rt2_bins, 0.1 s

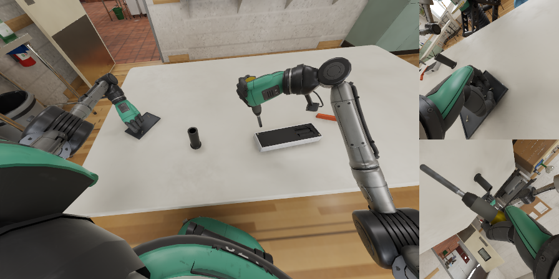R 542 81 230, 67 71 -22, -72 56 -41, 0, tips 36 65 102, 20 36 71, 6 35 70, -9 31 65, -22 30 61. L 415 528 0, -1 -3 -100, 53 85 -3, 1, tips 18 -34 106, 18 -59 108, 7 -43 74, -9 -40 66, -21 -39 59. Base. Head 20 46. Camera 141 28 498, 53 24 -81, 34 -94 -5

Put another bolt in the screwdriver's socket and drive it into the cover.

0 128 128 128 128 128 128 255 128 128 128 128 128 128 128 128 128 128 128 128 128 128 128 128 128 127 128 128 128 251 128 128 128 128 128 128 128 128 128 128 128 128 128 128 128 128 128 128 128 128
